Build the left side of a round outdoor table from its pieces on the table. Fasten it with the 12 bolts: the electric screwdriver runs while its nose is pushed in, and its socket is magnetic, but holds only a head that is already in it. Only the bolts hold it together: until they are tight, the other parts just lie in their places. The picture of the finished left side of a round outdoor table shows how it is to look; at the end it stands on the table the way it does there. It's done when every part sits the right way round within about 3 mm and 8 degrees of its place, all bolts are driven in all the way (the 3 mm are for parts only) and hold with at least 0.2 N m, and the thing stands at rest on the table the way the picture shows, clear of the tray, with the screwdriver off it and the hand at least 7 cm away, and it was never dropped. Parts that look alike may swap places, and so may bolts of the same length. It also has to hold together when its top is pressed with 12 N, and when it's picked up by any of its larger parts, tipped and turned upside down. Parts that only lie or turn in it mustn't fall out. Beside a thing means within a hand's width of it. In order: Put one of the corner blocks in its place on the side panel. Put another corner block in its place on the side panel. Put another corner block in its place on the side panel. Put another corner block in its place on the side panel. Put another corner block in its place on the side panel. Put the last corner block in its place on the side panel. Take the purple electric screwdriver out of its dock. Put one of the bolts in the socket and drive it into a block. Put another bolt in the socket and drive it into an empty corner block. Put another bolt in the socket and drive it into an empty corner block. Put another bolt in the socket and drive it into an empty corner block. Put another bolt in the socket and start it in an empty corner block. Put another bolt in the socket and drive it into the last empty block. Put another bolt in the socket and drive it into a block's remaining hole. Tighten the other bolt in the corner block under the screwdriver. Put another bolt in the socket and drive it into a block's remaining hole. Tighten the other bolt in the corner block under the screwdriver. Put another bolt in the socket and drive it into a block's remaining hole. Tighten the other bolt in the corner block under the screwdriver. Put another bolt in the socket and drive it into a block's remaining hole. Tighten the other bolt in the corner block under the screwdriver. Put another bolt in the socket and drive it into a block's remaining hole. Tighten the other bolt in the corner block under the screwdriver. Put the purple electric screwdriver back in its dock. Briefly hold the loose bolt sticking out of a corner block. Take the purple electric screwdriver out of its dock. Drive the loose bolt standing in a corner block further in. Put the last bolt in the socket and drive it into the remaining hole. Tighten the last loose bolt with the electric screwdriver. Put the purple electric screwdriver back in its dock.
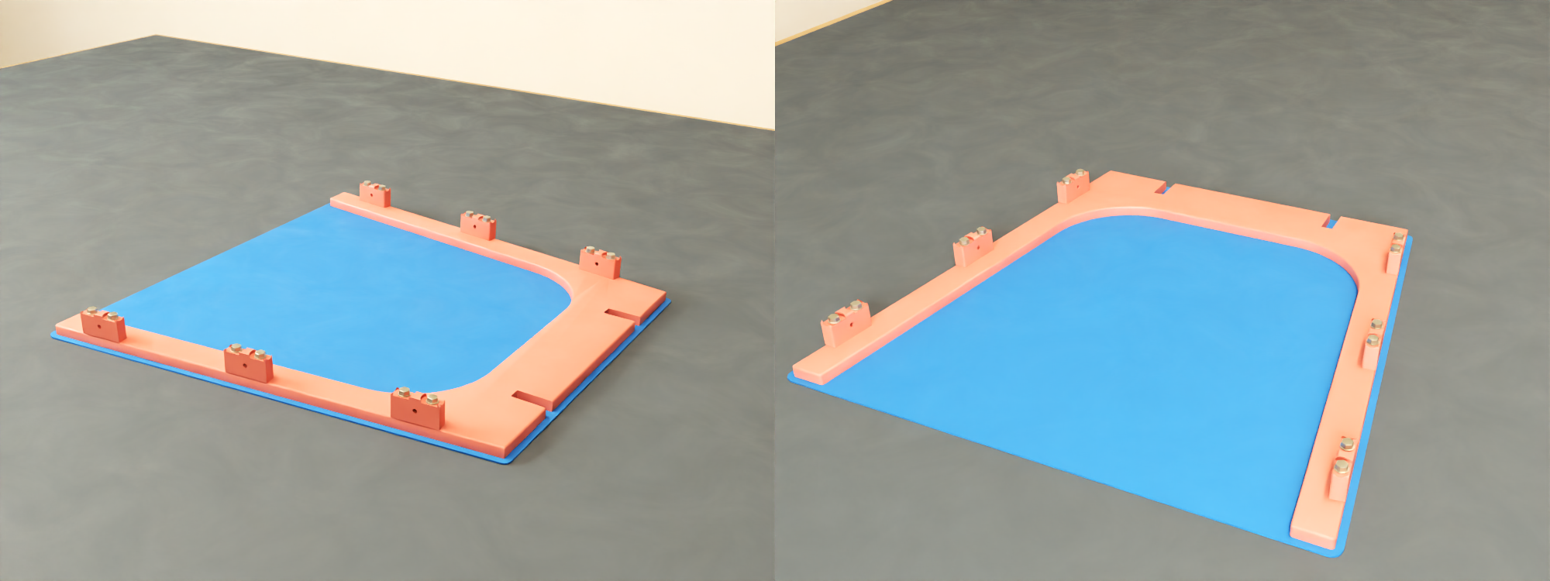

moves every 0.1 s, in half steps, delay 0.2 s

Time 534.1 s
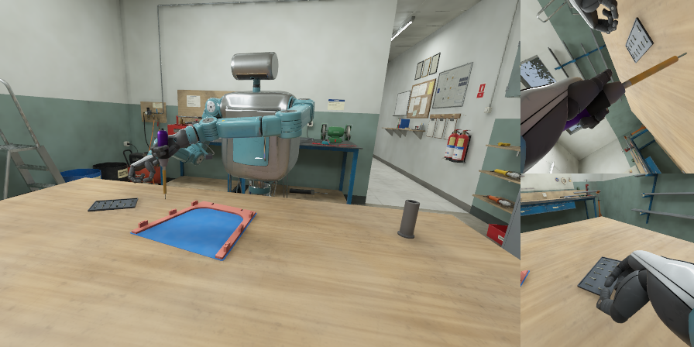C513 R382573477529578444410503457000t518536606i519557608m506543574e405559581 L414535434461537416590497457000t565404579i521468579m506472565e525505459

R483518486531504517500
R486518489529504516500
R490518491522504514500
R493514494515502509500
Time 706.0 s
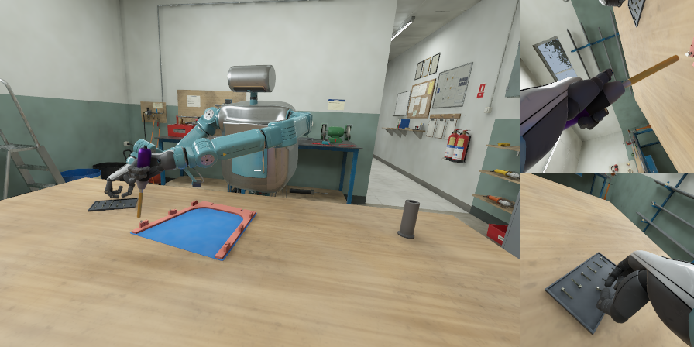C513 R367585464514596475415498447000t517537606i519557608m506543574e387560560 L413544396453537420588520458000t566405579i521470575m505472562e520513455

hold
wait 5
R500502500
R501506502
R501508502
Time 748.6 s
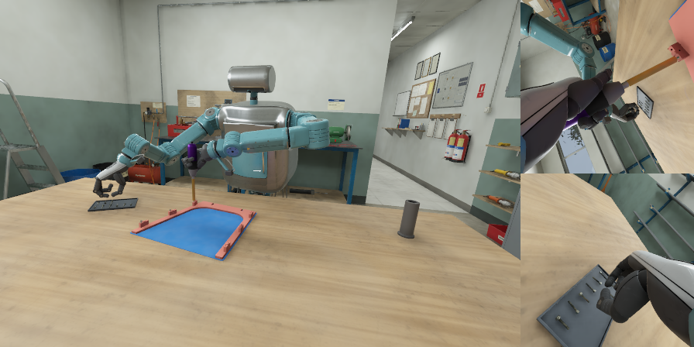C513 R363580456503600492414499449000t518537606i518557608m506543574e385551543 L428547453417539460542496409000t566404579i521470575m505473562e546512449

L502508504
hold
L503508503
hold
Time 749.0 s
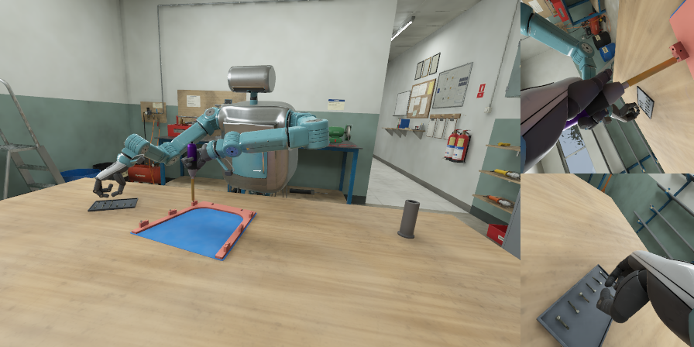C513 R363580456503600492414499449000t518537606i518557608m506543574e385551543 L427547454417538460542496409000t565404579i521470575m505473562e546512449

L504508500
hold
L502508499
L501508497i501500492
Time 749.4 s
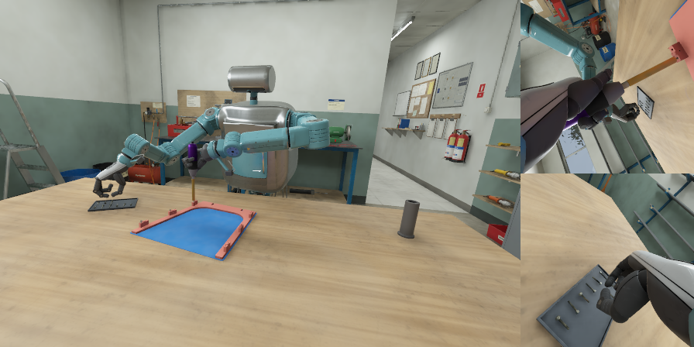C513 R363580456503600492414499449000t518537606i518557608m506543574e385551543 L428547454417538460542496409000t565404578i521470575m505473562e547512449

L501508497
L501506497
L499506498
L499506498
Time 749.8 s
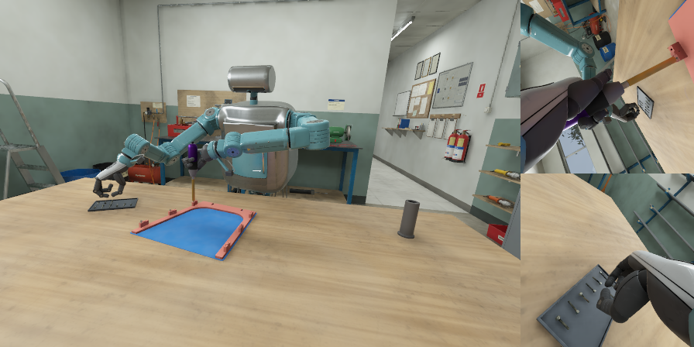C513 R363580456503600492414499449000t518537606i518557608m506543574e385551543 L428547453417538460542497409000t565404579i521470575m505473562e547513449

L497506499
hold
L498506501
hold
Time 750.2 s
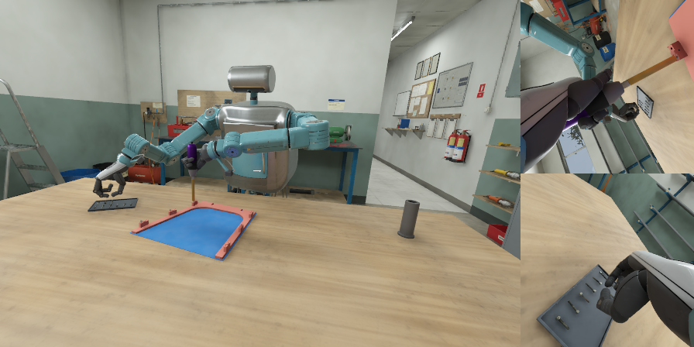C513 R363580456503600492414499449000t518537606i518557608m506543574e385551543 L428547453417539460542497409000t565404579i521470575m505473562e547513449

hold
hold
hold
hold
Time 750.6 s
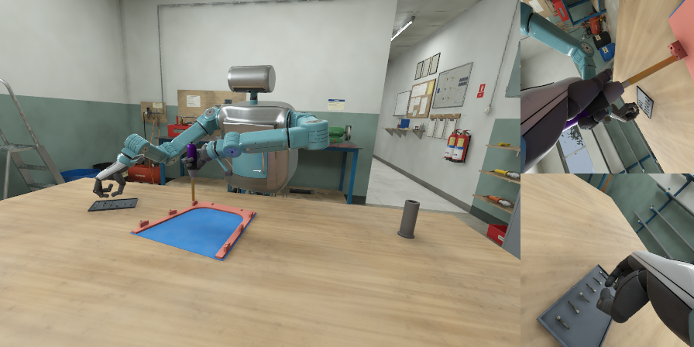C513 R363580456503600492414499449000t518537606i518557608m506543574e385551543 L427548453417539460542497409000t566404579i521470575m505473562e546513449

hold
hold
L501504502
L502502504
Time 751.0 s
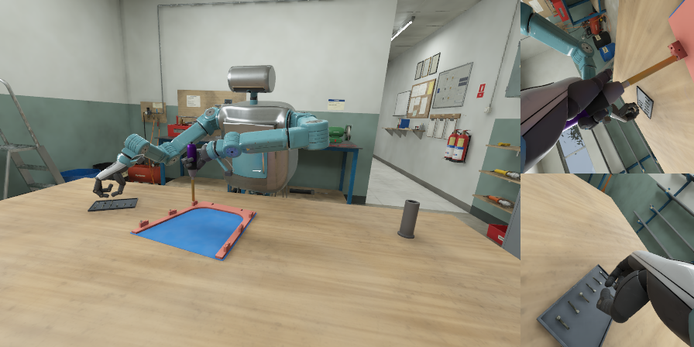C513 R363580456503600492414499449000t518537606i518557608m506543574e385551543 L427548453417539460542497409000t565404578i521470575m505473562e546513449

L502502504
L502502504
L494504507498500496500
L483506512494500487500
